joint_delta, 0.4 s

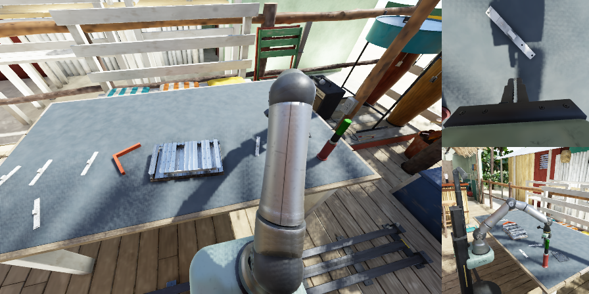R joints 16 41 -16 82 14 61 28, 573 -258 51, -1 5 -100, 90 43 1, 6. Torso joints 380. Base. Camera 10 134 630, 66 -14 -74, -20 -98 0

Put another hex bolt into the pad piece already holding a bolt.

R497495487525602535692497 B500500500
